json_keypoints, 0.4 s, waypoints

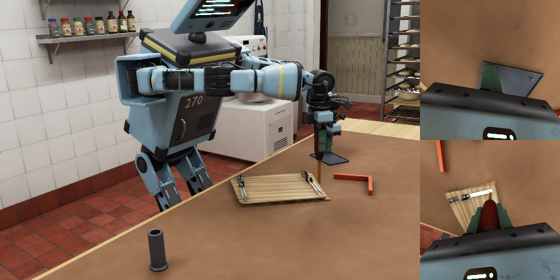R 622 -17 946, 0 1 -100, 69 -72 0, 30. L 452 419 782, 0 0 -100, 87 -50 0, 0. Base. Camera 1174 -1157 1352, -64 71 -29, 75 65 -6
{"right": {"points": [621.7, -18.8, 1065.8, 604.8, 0.7, 945.9, 639.8, -35.6, 945.7]}, "left": {"points": [451.8, 419.0, 901.7, 460.9, 413.8, 781.8, 443.5, 423.8, 781.7]}, "base": [0.0, 0.0, 0.000]}

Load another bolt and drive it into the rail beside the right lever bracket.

{"right": {"points": [621.6, -18.5, 1067.1, 615.1, -9.9, 947.1, 629.3, -24.6, 947.0]}, "left": {"points": [452.1, 418.9, 901.7, 461.0, 413.7, 781.7, 443.5, 423.9, 781.7]}, "base": [0.0, 0.1, 0.000]}
